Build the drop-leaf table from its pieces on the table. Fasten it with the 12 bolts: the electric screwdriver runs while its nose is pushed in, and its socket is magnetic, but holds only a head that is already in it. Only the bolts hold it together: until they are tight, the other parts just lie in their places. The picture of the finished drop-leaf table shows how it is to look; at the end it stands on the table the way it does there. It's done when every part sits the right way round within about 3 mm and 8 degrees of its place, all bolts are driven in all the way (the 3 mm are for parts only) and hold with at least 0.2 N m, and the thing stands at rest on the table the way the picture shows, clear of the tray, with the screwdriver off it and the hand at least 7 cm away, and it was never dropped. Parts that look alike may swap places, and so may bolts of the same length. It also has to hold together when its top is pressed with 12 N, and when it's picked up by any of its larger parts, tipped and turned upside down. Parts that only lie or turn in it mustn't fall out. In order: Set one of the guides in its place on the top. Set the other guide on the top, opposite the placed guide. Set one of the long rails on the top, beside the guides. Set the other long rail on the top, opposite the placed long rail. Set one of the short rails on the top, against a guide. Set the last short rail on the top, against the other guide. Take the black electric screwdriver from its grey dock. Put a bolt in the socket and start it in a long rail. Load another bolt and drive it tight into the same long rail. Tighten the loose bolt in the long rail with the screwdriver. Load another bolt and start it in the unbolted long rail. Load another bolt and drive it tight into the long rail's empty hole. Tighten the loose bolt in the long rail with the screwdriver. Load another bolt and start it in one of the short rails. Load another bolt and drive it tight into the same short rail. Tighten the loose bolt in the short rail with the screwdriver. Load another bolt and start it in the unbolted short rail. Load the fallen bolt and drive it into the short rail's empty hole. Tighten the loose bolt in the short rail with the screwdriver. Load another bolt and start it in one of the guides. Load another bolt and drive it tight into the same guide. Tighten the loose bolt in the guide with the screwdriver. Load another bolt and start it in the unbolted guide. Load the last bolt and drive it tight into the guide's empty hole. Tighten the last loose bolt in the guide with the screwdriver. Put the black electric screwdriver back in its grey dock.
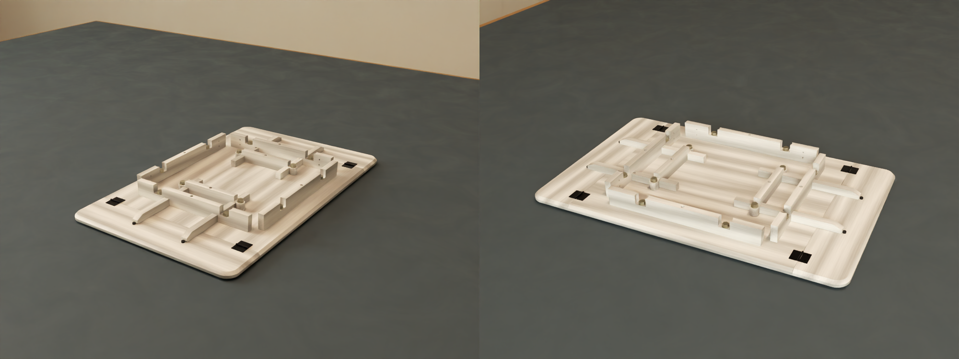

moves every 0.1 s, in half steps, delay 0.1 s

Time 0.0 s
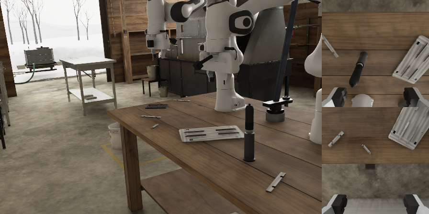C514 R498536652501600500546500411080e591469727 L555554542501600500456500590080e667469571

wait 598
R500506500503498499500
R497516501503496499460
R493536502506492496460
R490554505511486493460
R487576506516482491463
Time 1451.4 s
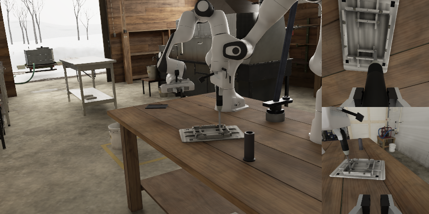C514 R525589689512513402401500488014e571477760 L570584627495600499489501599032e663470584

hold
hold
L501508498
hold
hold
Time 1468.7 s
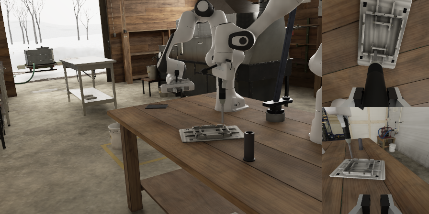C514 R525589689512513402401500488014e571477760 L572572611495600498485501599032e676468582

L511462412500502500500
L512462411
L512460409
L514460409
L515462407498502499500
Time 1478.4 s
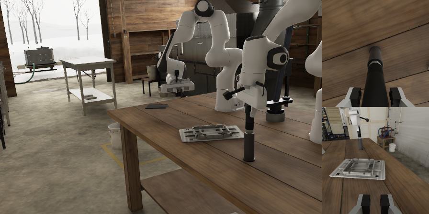C514 R525589689512513402401500488014e571477760 L583587536493600499489501599047e676468571

hold
L500498500
L500492500
L500480500
L500466500
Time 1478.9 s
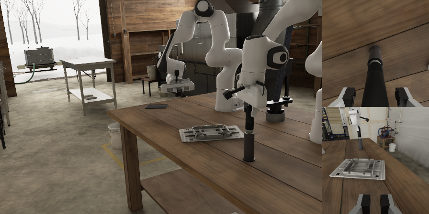C514 R525589689512513402401500488014e571477760 L583585536493600499489500599056e677468571

L500452500
L500440500
L501436498
L499438497
L500448500
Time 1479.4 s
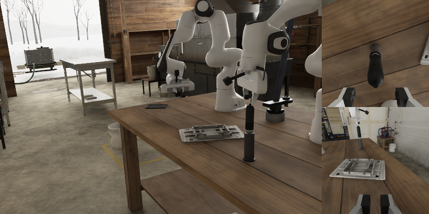C514 R525589689512513402401500488014e571477760 L583571536493600499489501599056e686468574

L499464502
L499478502
L500492500
hold
hold
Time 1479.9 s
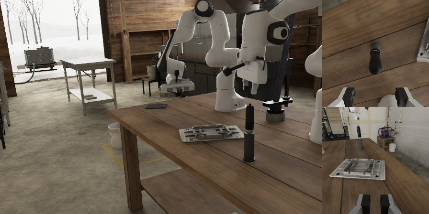C514 R525589689512513402401500488014e571477760 L583564536493600499489501599056e691468576

hold
hold
hold
hold
hold
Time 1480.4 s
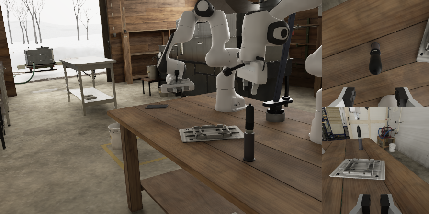C514 R525589689512513402401500488014e571477760 L583564536493600499489500599056e690468576

hold
hold
hold
hold
hold
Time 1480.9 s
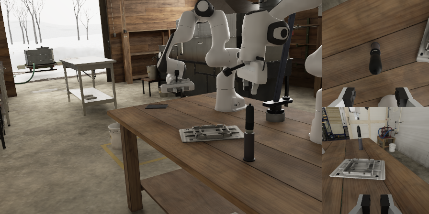C514 R525589689512513402401500488014e571477760 L583564536493600499489500599056e690468576

done
